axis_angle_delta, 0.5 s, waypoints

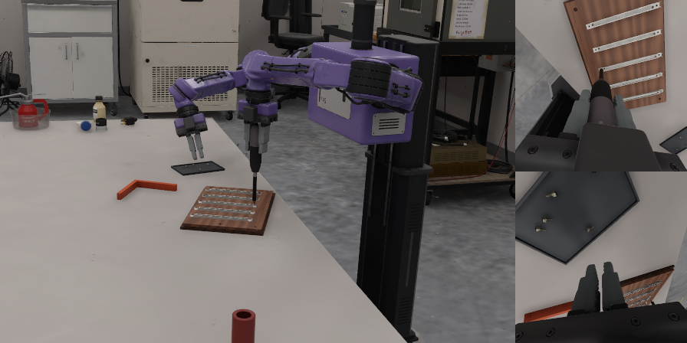R 462 -245 65, -9 47 -88, -91 31 27, 10. L 422 122 184, 0 0 -100, 57 -82 0, 32. Base. Camera 1130 1771 667, -38 -88 -29, -92 39 4

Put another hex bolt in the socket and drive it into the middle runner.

right position: 0.0 -4.9 -0.5; rotation: -0.30 -0.34 0.89 58.4
left position: 0.0 0.0 0.1; gripper: 2.2
base: 0.0 0.0 0.0
